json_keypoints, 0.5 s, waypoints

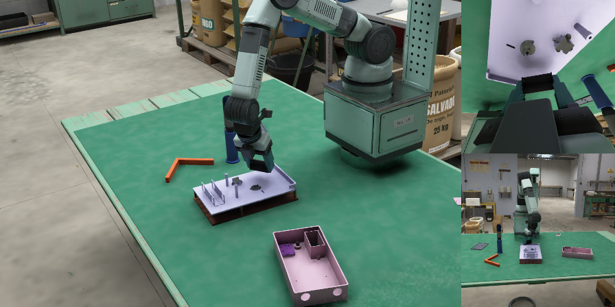R 401 -23 92, -32 -20 -93, 55 -84 -1, 57. Camera 1069 1182 854, -38 -80 -46, -88 46 -8
{"arm": {"points": [439.2, 0.4, 203.2, 380.0, 8.7, 92.3, 422.0, -55.6, 91.6]}}

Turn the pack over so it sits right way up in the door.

{"arm": {"points": [438.1, 30.4, 188.7, 373.4, -11.1, 90.7, 430.5, -45.8, 90.5]}}
